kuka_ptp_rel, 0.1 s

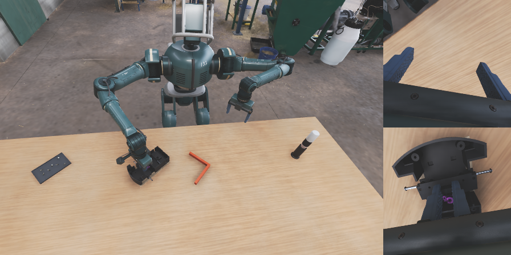R joints 100 44 -114 79 -80 75 84, 543 -295 51, 1 -1 -100, -79 -61 0, 17. L joints 115 62 -105 130 -77 88 -160, 340 230 152, 0 0 -100, 71 71 0, 103. Torso joints 286. Base. Camera 1002 -181 863, -64 15 -75, 16 99 6

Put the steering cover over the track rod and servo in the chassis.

R: PTP_REL {A1 -0.10, A2 0.00, A3 -0.04, A4 0.00, A5 -0.05, A6 -0.15, A7 0.48}
R: GRIP(11.6)
